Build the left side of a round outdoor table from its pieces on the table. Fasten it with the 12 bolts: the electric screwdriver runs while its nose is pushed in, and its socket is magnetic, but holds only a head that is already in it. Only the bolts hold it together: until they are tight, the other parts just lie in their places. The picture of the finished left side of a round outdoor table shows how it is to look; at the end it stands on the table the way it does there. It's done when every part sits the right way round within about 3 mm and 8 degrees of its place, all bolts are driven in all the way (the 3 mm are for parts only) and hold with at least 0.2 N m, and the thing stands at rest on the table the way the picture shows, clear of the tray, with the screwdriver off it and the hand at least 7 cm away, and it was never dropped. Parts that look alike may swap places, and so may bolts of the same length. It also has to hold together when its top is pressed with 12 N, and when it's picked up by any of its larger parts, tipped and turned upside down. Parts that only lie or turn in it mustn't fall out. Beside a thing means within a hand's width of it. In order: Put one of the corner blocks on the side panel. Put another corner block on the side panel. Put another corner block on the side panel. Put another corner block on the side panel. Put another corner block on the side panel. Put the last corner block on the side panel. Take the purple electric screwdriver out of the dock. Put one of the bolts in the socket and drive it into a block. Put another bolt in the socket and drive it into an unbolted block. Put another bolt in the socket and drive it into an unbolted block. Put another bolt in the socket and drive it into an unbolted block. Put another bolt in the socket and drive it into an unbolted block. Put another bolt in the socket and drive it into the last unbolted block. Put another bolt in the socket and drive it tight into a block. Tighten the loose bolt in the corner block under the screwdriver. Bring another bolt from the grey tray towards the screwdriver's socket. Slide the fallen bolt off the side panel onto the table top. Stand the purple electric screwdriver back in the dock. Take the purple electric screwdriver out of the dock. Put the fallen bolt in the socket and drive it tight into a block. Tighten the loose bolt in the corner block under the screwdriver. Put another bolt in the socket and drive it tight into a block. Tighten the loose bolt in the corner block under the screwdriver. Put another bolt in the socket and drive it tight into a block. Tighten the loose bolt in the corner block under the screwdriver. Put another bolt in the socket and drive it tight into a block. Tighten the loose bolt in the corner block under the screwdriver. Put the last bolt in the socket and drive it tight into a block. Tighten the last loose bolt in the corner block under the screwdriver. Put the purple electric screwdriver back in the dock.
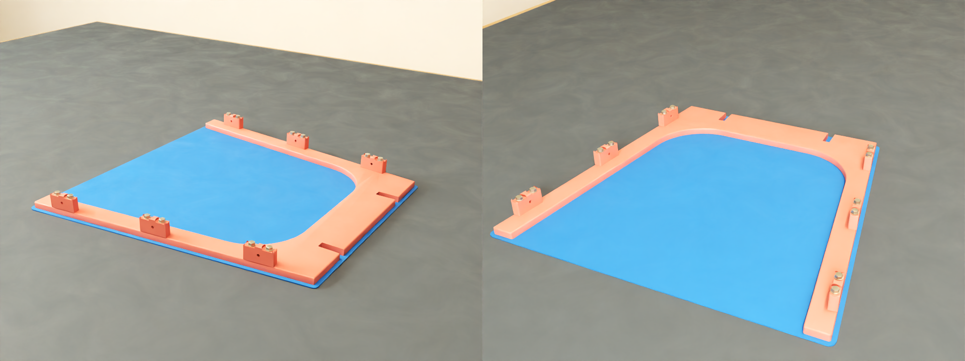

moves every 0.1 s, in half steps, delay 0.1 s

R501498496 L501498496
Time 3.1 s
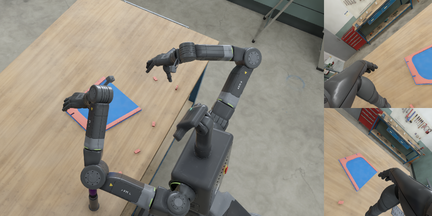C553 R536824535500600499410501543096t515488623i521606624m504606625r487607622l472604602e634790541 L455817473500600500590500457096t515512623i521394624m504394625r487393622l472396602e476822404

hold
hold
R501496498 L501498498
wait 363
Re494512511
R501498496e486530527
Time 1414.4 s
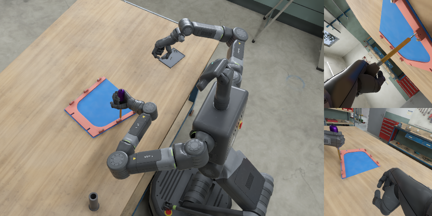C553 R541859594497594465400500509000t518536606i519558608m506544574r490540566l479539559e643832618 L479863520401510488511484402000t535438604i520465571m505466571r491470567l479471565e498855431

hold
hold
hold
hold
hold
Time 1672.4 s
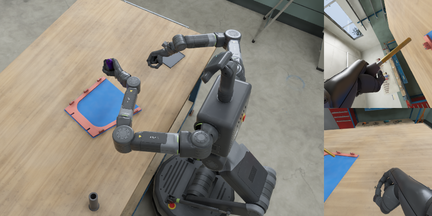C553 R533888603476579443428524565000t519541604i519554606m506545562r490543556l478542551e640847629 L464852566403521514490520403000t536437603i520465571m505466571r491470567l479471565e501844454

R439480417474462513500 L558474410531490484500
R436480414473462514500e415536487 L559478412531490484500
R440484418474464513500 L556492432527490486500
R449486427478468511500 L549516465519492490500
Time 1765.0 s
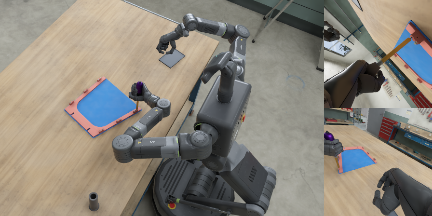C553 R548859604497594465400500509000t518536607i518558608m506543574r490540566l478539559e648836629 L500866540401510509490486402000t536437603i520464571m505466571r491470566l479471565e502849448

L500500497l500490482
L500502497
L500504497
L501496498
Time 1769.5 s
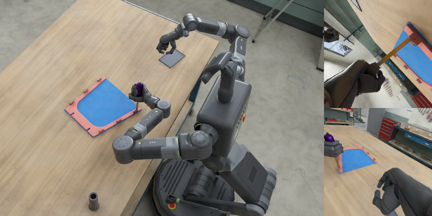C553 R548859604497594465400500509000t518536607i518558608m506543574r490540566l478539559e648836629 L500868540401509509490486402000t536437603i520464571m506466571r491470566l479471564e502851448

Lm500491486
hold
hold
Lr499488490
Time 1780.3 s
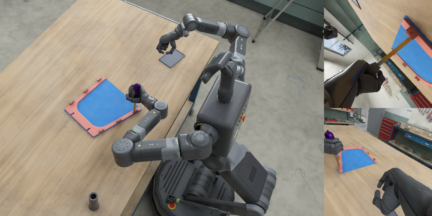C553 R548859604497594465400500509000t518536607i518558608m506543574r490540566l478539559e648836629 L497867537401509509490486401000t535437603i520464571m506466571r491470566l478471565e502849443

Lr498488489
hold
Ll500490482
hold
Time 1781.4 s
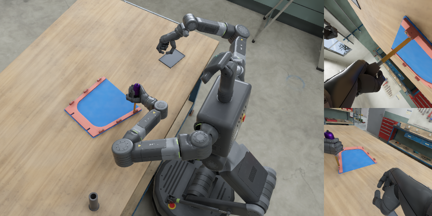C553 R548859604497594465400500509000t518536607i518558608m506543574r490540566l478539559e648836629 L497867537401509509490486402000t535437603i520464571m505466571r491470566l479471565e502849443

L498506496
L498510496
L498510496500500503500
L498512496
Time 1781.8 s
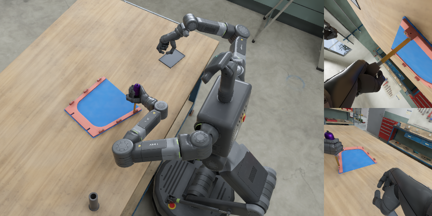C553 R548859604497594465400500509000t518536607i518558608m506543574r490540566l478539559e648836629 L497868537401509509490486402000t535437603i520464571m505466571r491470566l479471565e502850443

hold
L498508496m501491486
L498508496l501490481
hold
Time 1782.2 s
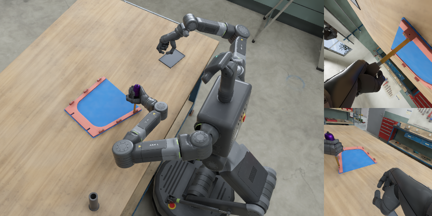C553 R548859604497594465400500509000t518536607i518558608m506543574r490540566l478539559e648836629 L497868537401509509490486401000t535437603i520464571m505466571r491470566l479471565e502850443

L498508496
hold
L500508497
hold
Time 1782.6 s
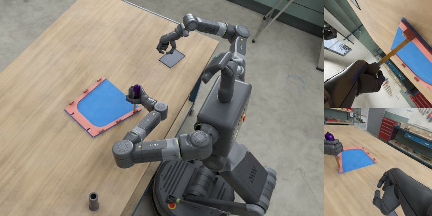C553 R548859604497594465400500509000t518536607i518558608m506543574r490540566l478539559e648836629 L497869537401509509490486401000t535437603i520464571m506466571r491470566l479471565e502851443

L501508496m500491486
hold
L500508497
Ll500490482
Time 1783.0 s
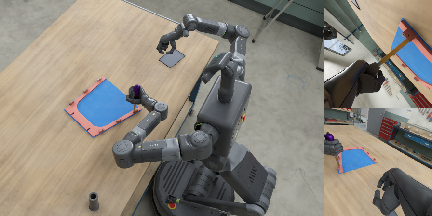C553 R548859604497594465400500509000t518536607i518558608m506543574r490540566l478539559e648836629 L497869537401509509490486401000t535437603i520464571m506466571r491470566l479471565e502851443

L500508497
hold
L498508496m499491486
L500508497i502492486
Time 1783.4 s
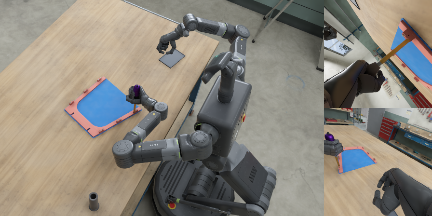C553 R548859604497594465400500509000t518536607i518558608m506543574r490540566l478539559e648836629 L497869537401509509490486401000t536437603i520465571m506466571r491470566l479471565e502851443

hold
hold
hold
hold
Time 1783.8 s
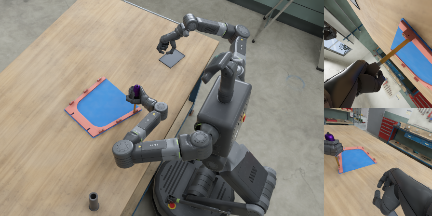C553 R548859604497594465400500509000t518536607i518558608m506543574r490540566l478539559e648836629 L497869537401509509490486401000t536437603i520464571m505466571r491470566l479471565e502851443

Lm500491486
hold
hold
hold
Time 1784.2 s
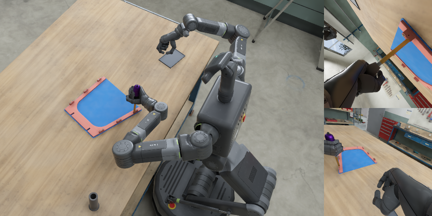C553 R548859604497594465400500509000t518536607i518558608m506543574r490540566l478539559e648836629 L497869537401509509490486401000t536437603i520464571m505466571r491470566l479471565e502851443

hold
hold
Li501492486
Ll499490482
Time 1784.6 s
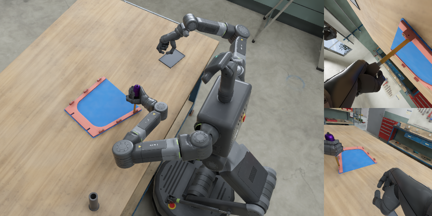C553 R548859604497594465400500509000t518536607i518558608m506543574r490540566l478539559e648836629 L497869537401509509490486401000t536437603i520464571m505466571r491470566l479471565e502851443

hold
L500504497
L500496497499500502500m501491486
L501490498498500499500l500490482
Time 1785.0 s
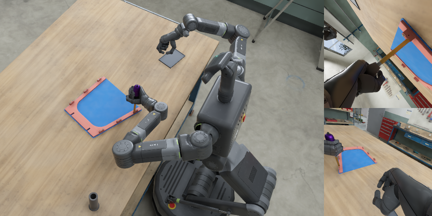C553 R548859604497594465400500509000t518536607i518558608m506543574r490540566l478539559e648836629 L497869537401509509490486401000t535437603i520464571m505466571r491470566l478471565e502851443

L501492498
L501500498500502503500
L501508496
L501514496499500504500
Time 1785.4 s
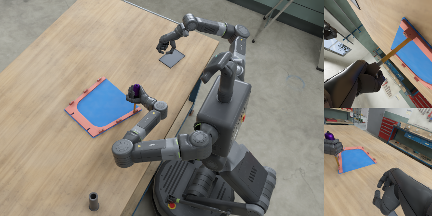C553 R547859604497594465400500509000t518536607i518558608m506543574r490540566l478539559e648836629 L497868537401510509490486402000t536437603i520464571m506466571r491470566l478471565e502850443

hold
L498504499499500502500m500491487
L498494499498502499500
L498490499
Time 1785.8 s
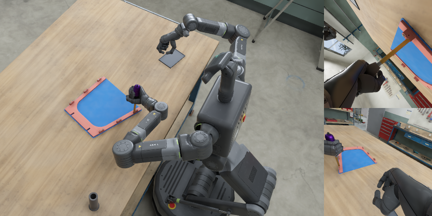C553 R548859604497594465400500509000t518536607i518558608m506543574r490540566l478539559e648836629 L497869537401509509490486401000t536437603i520464571m506466571r491470566l478471565e502851443

L501494498500500500500
L501500498
L503508497502500504500m499491486l501490481
L501512496e502504501
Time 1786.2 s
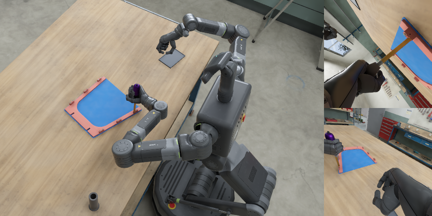C553 R548859604497594465400500509000t518536607i518558608m506543574r490540566l478539559e648836629 L497868537401510509490485402000t535437603i520464571m506466571r491470566l478471565e502851443

L501512496500500503500
L500506497
L500500497499496502500
L498496496500494500500
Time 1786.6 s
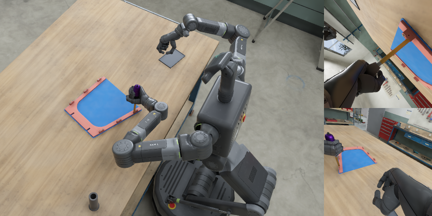C553 R548859604497594465400500509000t518536607i518558608m506543574r490540566l478539559e648836629 L497869537401509509490486402000t535437603i520464571m505466571r491470566l479471564e502851443

L501494496500494500500
L501492496500496500500m500491486l500490482
L503490497
L503488497
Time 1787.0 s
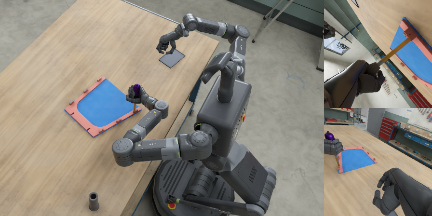C553 R548859604497594465400500509000t518536607i518558608m506543574r490540566l478539559e648836629 L497868537401510505493485401000t535437603i520464571m505466571r491470566l479471565e502851445

L503486497
hold
hold
L500496497
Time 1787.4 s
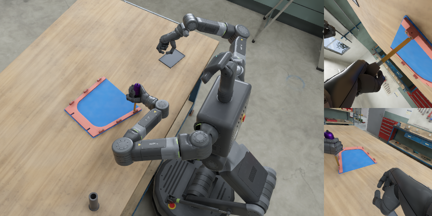C553 R548859604497594465400500509000t518536607i518558608m506543574r490540566l478539559e648836629 L497867536401509505494486401000t535437603i520464571m505466571r491470566l479471565e502850445

hold
L501496498
hold
hold
hold
Lm500491486
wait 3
Li502492485
hold
hold
Ll499490482
hold
L503498500
L509496505501502498500
L516496508l500490482
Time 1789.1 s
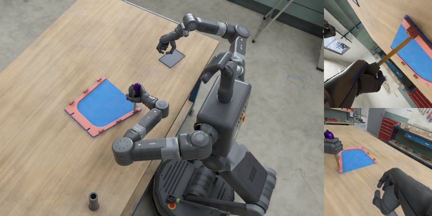C553 R548859604497594465400500509000t518536607i518558608m506543574r490540566l478539559e648836629 L497867537401509505494486401000t536437603i520464571m505466571r491470566l478471565e502850445

L516496508500502497500r498488490
L512498507498502499500
Li501492485
L503496503
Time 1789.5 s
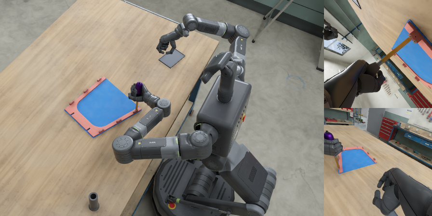C553 R548859604497594465400500509000t518536607i518558608m506543574r490540566l478539559e648836629 L500866539401510506492485401000t536437603i520464571m505466571r491470566l479471565e502851448

hold
hold
L501498498
hold
hold
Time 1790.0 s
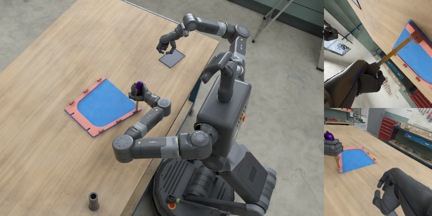C553 R548859604497594465400500509000t518536607i518558608m506543574r490540566l478539559e648836629 L500866540401509507492485401000t536437603i520464571m505466571r491470566l479471565e502851449

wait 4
L503496497501500498500
hold
hold
L500498497
hold
Lm501491487l501490482
hold
hold
hold
Lr499488489l500490482
Lm500491486
hold
hold
hold
Lm499491486
hold
hold
L503498497r498488490
L503502497
L501504496
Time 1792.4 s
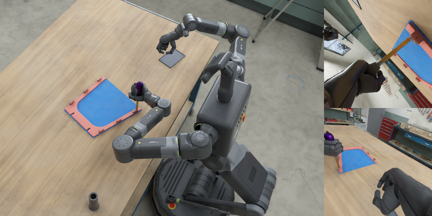C553 R548859604497594465400500509000t518536607i518558608m506543574r490540566l478539559e648836629 L500867539401510507492486401000t536437603i520464571m505466571r491470566l479471565e502851449

L500504497
L500502497
L501502498
L500502497r499488490
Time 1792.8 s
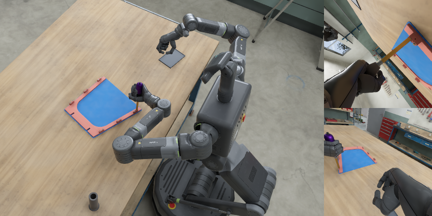C553 R548859604497594465400500509000t518536607i518558608m506543574r490540566l478539559e648836629 L500868539401510507492486401000t536437603i520464571m505466571r491470566l479471565e502852449

L500506497m500491486
L501510496500500503500l499490482
L501514496
L501516496
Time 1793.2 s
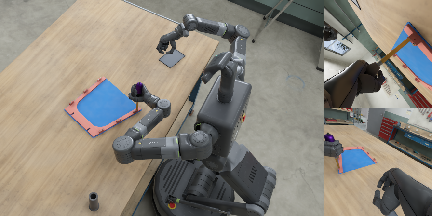C553 R548859604497594465400500509000t518536607i518558608m506543574r490540566l478539559e648836629 L500868539401510507492486401000t536437603i520464571m505466571r491470566l479471565e502852448

L498516496500500503500l500490482
L500510497
L500504497499502502500e499494502
L501496498
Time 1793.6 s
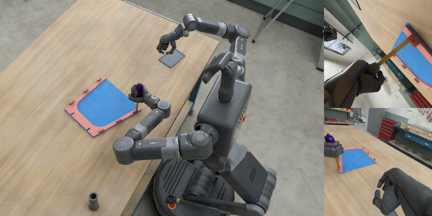C553 R548859604497594465400500509000t518536607i518558608m506543574r490540566l478539559e648836629 L500869539401510507492487401000t536437603i520465571m505466571r491470566l478471565e503853448

L501494498499500502500
Lm501491486
L503506497
L502514494501500506500
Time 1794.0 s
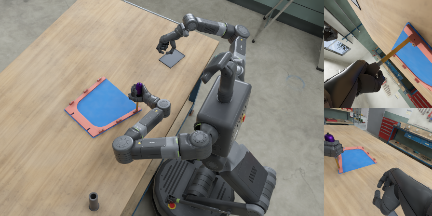C553 R548859604497593465400500509000t518536607i518558608m506543574r490540566l478539559e648836629 L500868539401510507492486401000t536437603i520465571m505466571r491470566l478471565e502851448

L502516494
L501510496
L500504497497502500500
L500496500i502492486m500491486
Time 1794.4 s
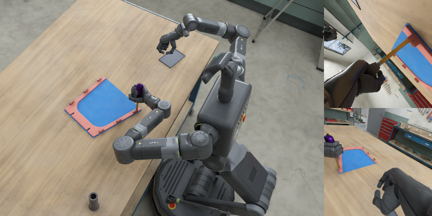C553 R548859604497594465400500509000t518536607i518558608m506543574r490540566l478539559e648836629 L500869539401509506493487401000t536437603i520465571m506466571r491470566l478471565e503852448

L500494500
L501498498499500502500r498488490
L501506496500500503500
L501514496501500506500i501492486l501490482
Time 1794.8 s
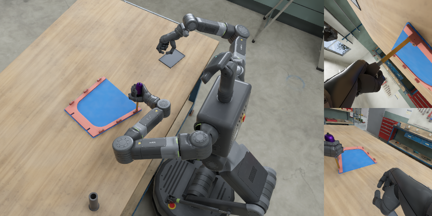C553 R548859604497594465400500509000t518536607i518558608m506543574r490540566l478539559e648836629 L500868539401510507492486401000t536437603i520464571m506466571r491470566l478471565e502852448

L501516496
hold
L500504497499502502500m499491487
L498496499500502500500
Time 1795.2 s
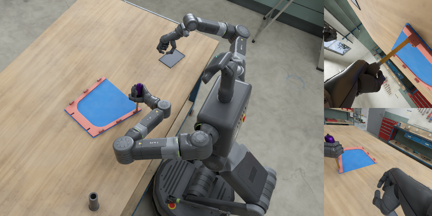C553 R548859604497594465400500509000t518536607i518558608m506543574r490540566l478539559e648836629 L500869539401509507492486401000t536437603i520464571m506466571r491470566l479471565e503853448

L498494499
L501498498499500502500
L503506497499500504500
L501514496501500506500
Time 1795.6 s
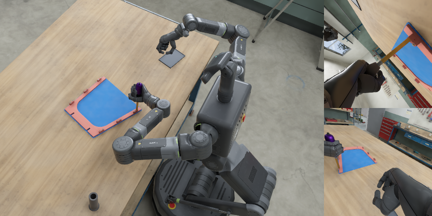C553 R548859604497594465400500509000t518536607i518558608m506543574r490540566l478539559e648836629 L500868539401511507491486401000t536437603i520464571m505466571r491470566l479471565e502852448

L499514494
Lm500491487l500490482
L500502497
L500494500499500502500r499488490
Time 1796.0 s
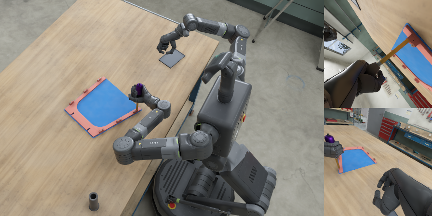C553 R548859604497594465400500509000t518536607i518558608m506543574r490540566l478539559e648836629 L500869539401510507492486401000t536437603i520464571m505466571r491470566l479471565e503853448

L500494500499500502500e498490506
hold
L503506497
L501514496501500506500
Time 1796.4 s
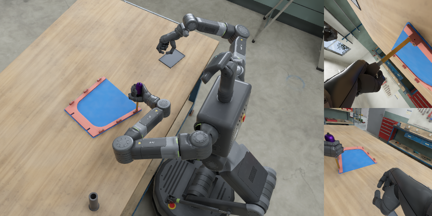C553 R548859604497594465400500509000t518536607i518558608m506543574r490540566l478539559e648836629 L500868539401510507492486401000t536437603i520464571m505466571r491470566l479471565e502851449

L501514496m501491486
hold
L499506494499498502500
L501500496499496502500
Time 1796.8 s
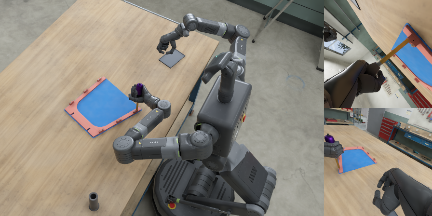C553 R548859604497594465400500509000t518536607i518558608m506543574r490540566l478539559e648836629 L500869539401509506493486401000t536437603i520464571m506466571r491470566l479471565e502852449

L501496496499494502500
L503494497499496502500m500491486
L503492497500498500500
L503492497
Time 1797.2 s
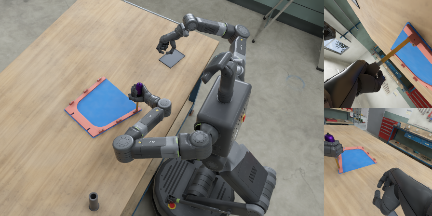C553 R548859604497594465400500509000t518536607i518558608m506543574r490540566l478539559e648836629 L500868539401510503495486401000t536437603i520464571m506466571r491470566l479471565e502852450

L501490496
L502486494
L501486496
hold
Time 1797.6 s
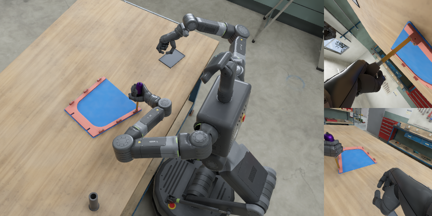C553 R548859604497594465400500509000t518536607i518558608m506543574r490540566l478539559e648836629 L500867539401510503496486401000t536437603i520464571m506466571r491470566l479471565e502852450

hold
Lm499491486
hold
hold
hold
hold
hold
Li501492485
Ll499490481
hold
Lr498488490
Li502492485m500491486
Ll500490481
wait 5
Li501492485
hold
hold
hold
Lm501491486r499488490
hold
Ll501490481
hold
hold
hold
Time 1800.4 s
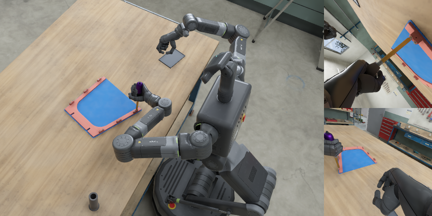C553 R548859604497594465400500509000t518536607i518558608m506543574r490540566l478539559e648836629 L500867539401510503496485401000t535437603i520464571m505466571r491470566l479471565e502851450

Lm500491486
Ll500490481
hold
Lm499491486
hold
Lr498488490
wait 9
Lm500492486
hold
hold
L501496498
R498496496 L501486498l499490481
R495496496 L500474497
R494496495 L489462488501498498500
L476458475501496498500l500490481
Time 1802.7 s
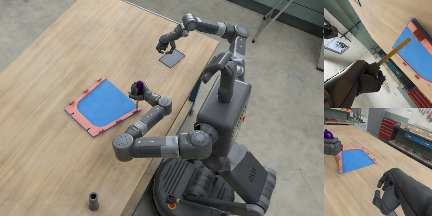C553 R547859604497593465400500509000t518536607i518558608m506543574r490540566l478539559e648837629 L500864539401510503496485401000t535437603i520464571m505466571r491470566l478471565e502850450

R498496496 L456464456501494498500e496468445
R500496497 L437474441500494500500
L425484431500492500500
L420488427501492498500
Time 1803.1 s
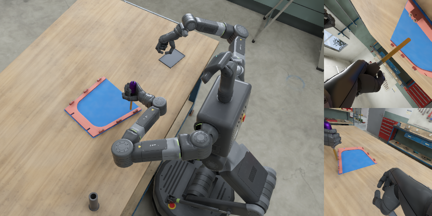C553 R546859604497594465400500509000t518536607i518558608m506543574r490540566l478539559e647837629 L490858530400509499500485401000t535437603i520464571m505466571r491470566l478471565e501845440

L420490427501492498500e520478406
R501498498 L423492427500492497500m501491486
L423494427500492500500
L421494426500492500500
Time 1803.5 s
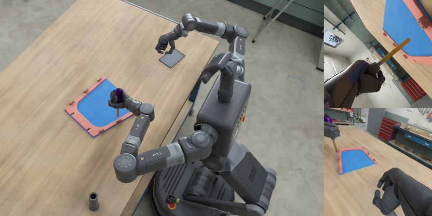C553 R546859604497594465400500509000t518536607i518558608m506543574r490540566l478539559e647837629 L474857515401510493505486401000t535437603i520464571m506466571r491470566l478471565e505841421

L428500433500492500500r499488489
L439502445501494498500e522488454
L459512464501496498500
L476518478m500491486r499488490
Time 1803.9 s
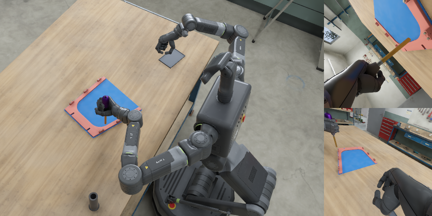C553 R546859604497594465400500509000t518536607i518558608m506543574r490540566l478539559e647837629 L460857503401509488510486402000t535437603i520464571m506466571r491470566l479471565e511840409

L492520491
L498512496
L503506500
Lm499492486l501490481
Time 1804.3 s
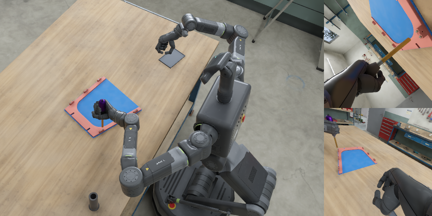C553 R546859604497594465400500509000t518536607i518558608m506543574r490540566l478539559e647837629 L458861502401510488511486402000t535437603i520464571m506466571r492470566l479471565e512841406

hold
Lr498488490
L501498498
hold
hold
hold
Ll500490481
hold
hold
hold
hold
hold
hold
Lm500491486
hold
hold
Li502492484
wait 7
L503498500
L501506498
